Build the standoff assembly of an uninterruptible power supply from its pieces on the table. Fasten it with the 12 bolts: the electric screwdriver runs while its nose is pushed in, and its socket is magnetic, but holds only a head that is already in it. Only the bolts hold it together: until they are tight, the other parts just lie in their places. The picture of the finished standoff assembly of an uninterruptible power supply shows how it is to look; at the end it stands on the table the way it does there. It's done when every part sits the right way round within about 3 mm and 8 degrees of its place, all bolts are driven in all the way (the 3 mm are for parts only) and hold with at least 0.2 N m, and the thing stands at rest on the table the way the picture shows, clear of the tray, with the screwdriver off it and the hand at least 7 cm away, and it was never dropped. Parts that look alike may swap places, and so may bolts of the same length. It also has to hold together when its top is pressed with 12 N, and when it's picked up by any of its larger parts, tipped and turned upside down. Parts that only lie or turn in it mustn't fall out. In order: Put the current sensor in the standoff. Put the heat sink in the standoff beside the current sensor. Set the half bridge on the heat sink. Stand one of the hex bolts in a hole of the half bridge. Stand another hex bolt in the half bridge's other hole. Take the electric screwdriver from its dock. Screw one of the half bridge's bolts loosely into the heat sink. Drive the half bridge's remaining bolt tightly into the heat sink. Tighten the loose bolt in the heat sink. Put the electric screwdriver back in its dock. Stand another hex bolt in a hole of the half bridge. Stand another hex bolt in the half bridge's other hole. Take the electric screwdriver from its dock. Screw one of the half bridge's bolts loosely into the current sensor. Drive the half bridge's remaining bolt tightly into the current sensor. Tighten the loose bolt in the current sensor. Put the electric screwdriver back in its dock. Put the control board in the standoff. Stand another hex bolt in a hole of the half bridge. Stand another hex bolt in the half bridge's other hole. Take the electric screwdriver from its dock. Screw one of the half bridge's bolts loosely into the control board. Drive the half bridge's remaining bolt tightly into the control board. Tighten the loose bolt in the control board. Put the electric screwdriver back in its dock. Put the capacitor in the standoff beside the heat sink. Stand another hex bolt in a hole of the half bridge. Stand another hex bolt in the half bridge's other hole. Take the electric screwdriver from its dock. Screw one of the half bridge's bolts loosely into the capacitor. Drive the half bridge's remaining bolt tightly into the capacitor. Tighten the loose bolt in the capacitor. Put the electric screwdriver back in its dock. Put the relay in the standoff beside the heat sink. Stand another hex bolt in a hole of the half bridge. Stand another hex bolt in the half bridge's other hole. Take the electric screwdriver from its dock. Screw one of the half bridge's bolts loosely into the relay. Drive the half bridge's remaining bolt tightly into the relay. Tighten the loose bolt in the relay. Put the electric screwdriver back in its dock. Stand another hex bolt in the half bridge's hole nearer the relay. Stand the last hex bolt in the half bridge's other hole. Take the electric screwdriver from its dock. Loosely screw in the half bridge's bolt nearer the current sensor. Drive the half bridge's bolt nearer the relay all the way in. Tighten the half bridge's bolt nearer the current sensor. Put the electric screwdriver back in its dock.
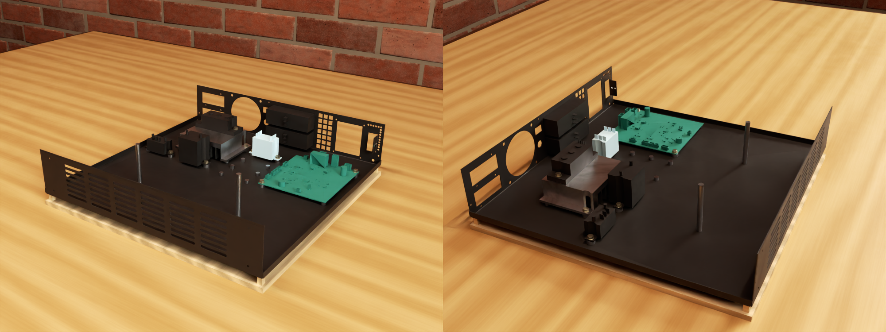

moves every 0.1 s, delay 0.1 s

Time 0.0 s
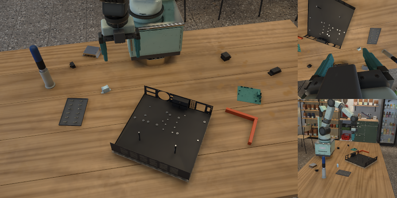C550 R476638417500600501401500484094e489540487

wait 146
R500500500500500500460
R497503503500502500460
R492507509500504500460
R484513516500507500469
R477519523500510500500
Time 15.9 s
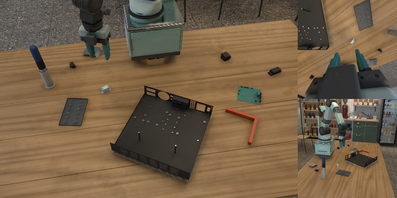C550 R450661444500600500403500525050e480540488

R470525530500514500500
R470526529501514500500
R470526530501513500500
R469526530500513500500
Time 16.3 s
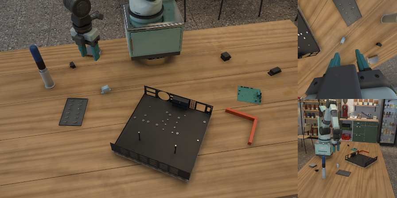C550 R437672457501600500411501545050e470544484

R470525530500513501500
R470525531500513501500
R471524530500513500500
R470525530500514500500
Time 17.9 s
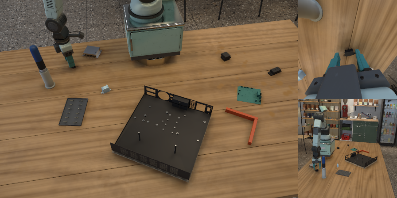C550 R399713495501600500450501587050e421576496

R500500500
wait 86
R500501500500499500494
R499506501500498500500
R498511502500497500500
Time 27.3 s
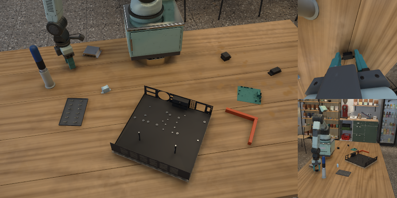C550 R398719496501600500447501585044e417581497

R500503500500500500500
R500501500500500500493
hold
R500500500500500500493
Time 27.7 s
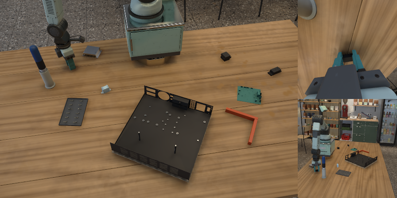C550 R398721496501600500446501584031e416583497

hold
R500500500500500500493
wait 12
R500499500
R500495500
R500489499500499500500
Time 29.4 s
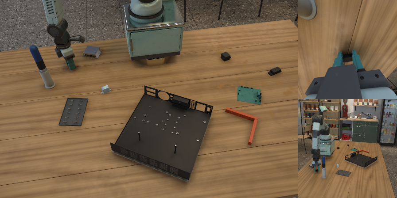C550 R398721496501600500446501584030e416582497

R502481493500494500500
R504476486500488500500
R507483475500478500500
R508494466500470500500
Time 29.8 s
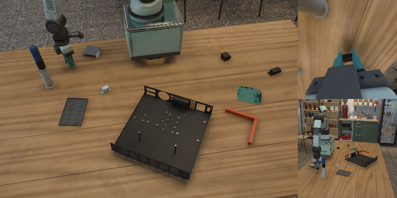C550 R398714494501600500441501581030e421576495

R509501462501466500500
R509503461500466500500
R509502462500467500500
R509502463500467500500
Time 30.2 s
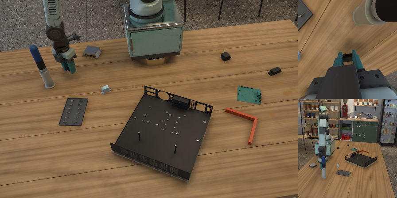C550 R403712477501600500409501541030e425575485

R509502465500469500500
R508503470500474500500
R506506479499481500500
R504507488499488500500
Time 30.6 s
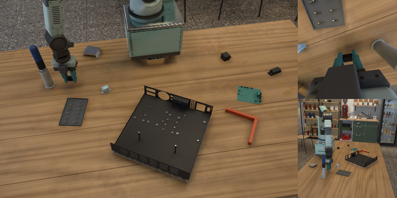C550 R406713463501600501400501500030e429577476

R501504494
R500502498500499500500
hold
R500500500
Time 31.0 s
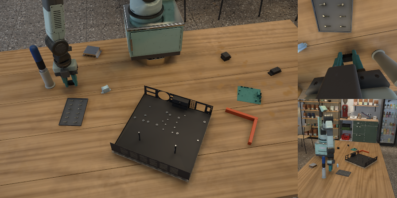C550 R407715459500600500401500485030e428579474

hold
R500500500
R500502500
R500504500
R500505500
R500505500
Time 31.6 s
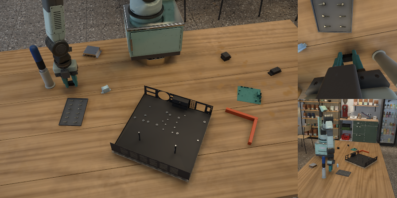C550 R407716459501600500401501485030e428580474

R500505500
R500506500
R500506500
R500505500
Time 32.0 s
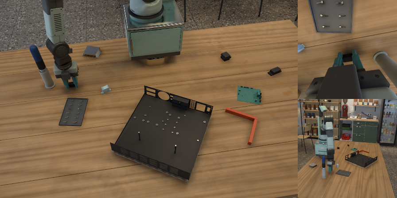C550 R407718459501600500401501485030e427582473

R500504500
R500504501
R500504501
R500504500
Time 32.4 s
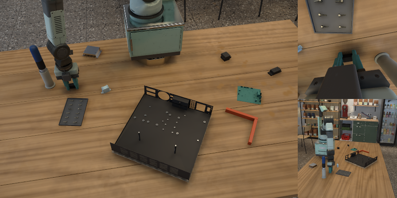C550 R407720459501600500401501485030e426584473

R500500500
hold
hold
hold
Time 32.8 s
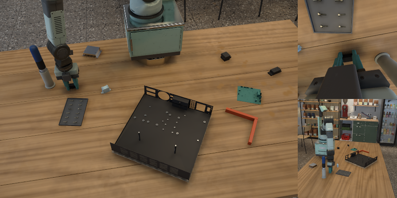C550 R407721459500600500401500485030e426584473

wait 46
R500500500500500500515
R500500500500500500513
hold
hold
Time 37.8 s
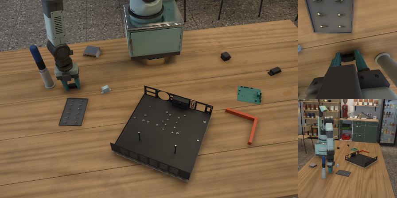C550 R407721459501600500401501485045e426584473

R500498500
R500494500
R500488499501502500500
R500482499502506500500
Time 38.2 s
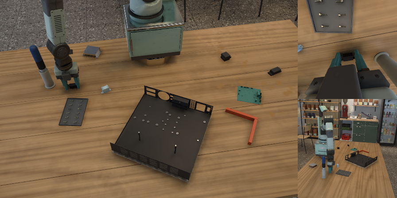C550 R407719459501600500401501485043e427583473

R500481499503514501500
R500487500506525502500
R500493500507531503500
R500495499507534504500
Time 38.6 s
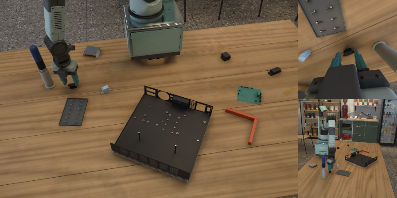C550 R407712459499600507401498514043e433578469

R500496499507534505500
R500497499508534506500
R500498499507533507507
R500497499507533509500
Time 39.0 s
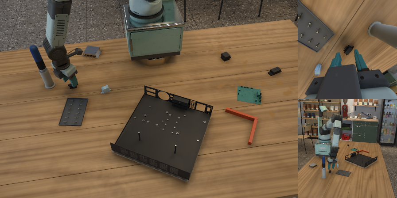C550 R407711458498598519421487560043e444580457

R500497500507533510500
R500497499507533510500
R501497499506533511500
R500496499506532512500
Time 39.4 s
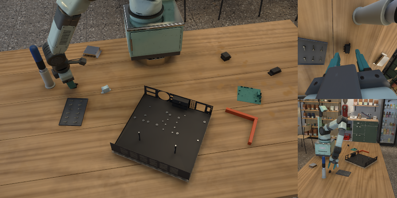C550 R407709458496595531463470588050e455586445

R500496499506531513500
R500497499506531514500
R500497499506531516500
R500496499506530516500
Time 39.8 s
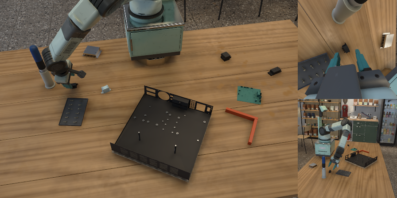C550 R407707457494591542515460590050e466594436

R501496499505530517500
R500497499505530518500
R500497499505529519500
R500496499505529520500
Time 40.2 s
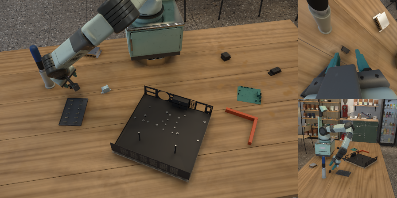C550 R408706457492585552563464568050e476605430

R500496499505528520500
R500496499505527521500e516532494
R500501500505525521500
R500510503504521518500
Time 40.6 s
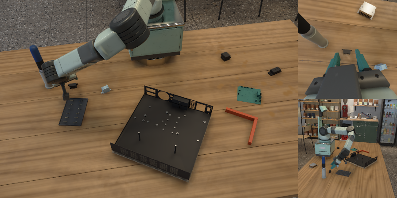C550 R408704456490578562593485533050e484618427

R499517505502514512500
R499519505501506506500
R499514504500502502500
R500506502
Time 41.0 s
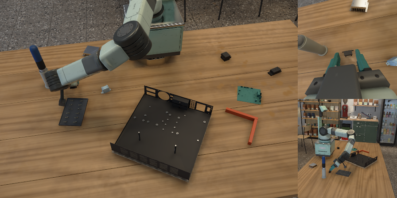C550 R407711458490574567599500515050e485629426

hold
hold
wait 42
R500501500500500500494
R500505500
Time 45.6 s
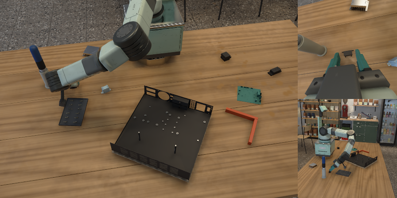C550 R407712458490574566599500515050e485630426

R500509500
R500511501
R500511502
R500510502
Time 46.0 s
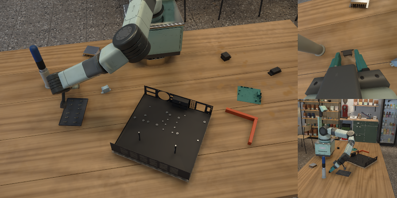C550 R407716459490574566599500515044e484632426

R500508502500500500493
R500504501
R500501500500500500493
hold
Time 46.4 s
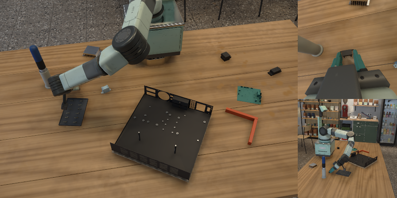C550 R407718459490574566599500515037e484634427

R500500500500500500493
hold
R500500500500500500493
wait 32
R500499500
R500494500
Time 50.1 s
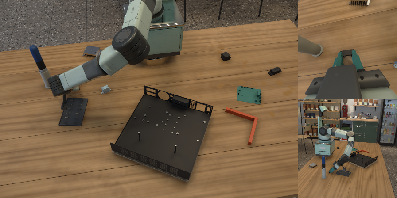C550 R407718459490574566599500515030e484634427

R500487499499498498500
R502479496497494494500
R504476492495489489500
R507484487491482483500
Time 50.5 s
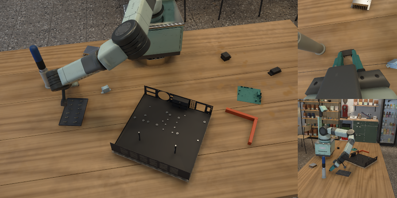C550 R408711458491577563597494522030e484628426

R509494484489477480500e492461504
R510499482488474480500
R510501482487473481500
R510501482486473482500
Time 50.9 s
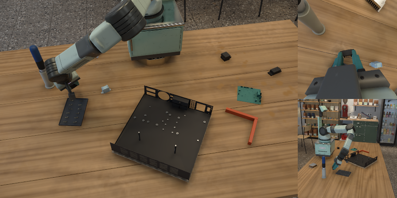C550 R411709452495587549582476552030e481611428

R511500482486472484500
R512499482486470486500
R513499484487470488500
R513499484487469490500
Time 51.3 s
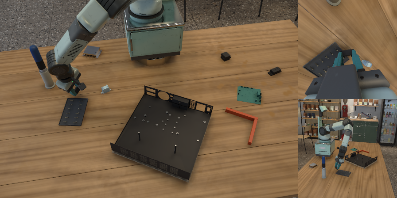C550 R417709443501596526539476589030e473595434

R514499484487468492500
R515499485487467494500
R515499486487468496500
R515499486487467498500
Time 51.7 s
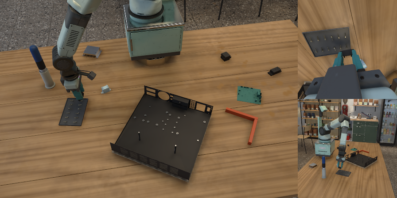C550 R423709436504600508490493599030e464582443

R516499486488467499500
R517498486489466501500
R516498487489467503500
R516499487489467504500
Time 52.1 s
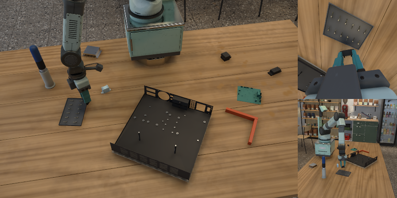C550 R431708430504600491442509581030e454575453

R517499488489467505500
R518498488489467506500
R518498487490467508500
R518498487490467510500
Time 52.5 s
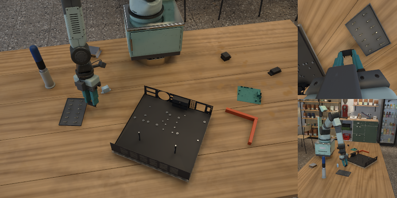C550 R437708426503598478413513547030e442573464

R519498489490468511500
R519499490491468512500
R519498489491469513500e494506501
R519498489491469514500
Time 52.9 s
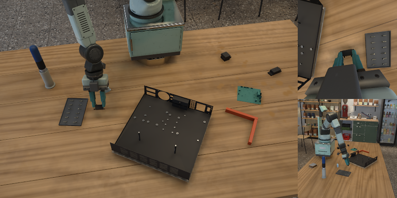C550 R446707420501593464400498492030e437575468

R518498490492470515500
R518498490493471516500
R519498491493470518500
R518498491493471519500
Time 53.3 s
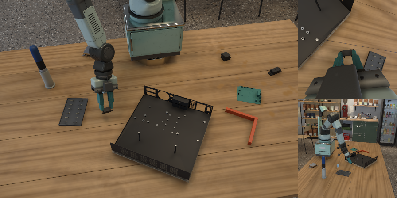C550 R454706415499588453418472450030e439576464

R519498492493472520500e524501478
R519497492494472522500
R519498493495472523500
R518498493496474524500e537502476
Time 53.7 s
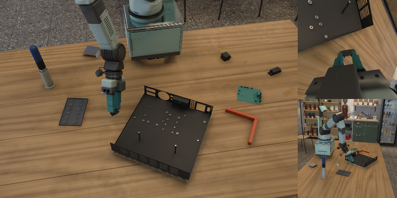C550 R463705411495582443460446426030e450577454

R518498495497475524500
R518498495498475525500
R519498496499475527500
R518498498501476528500
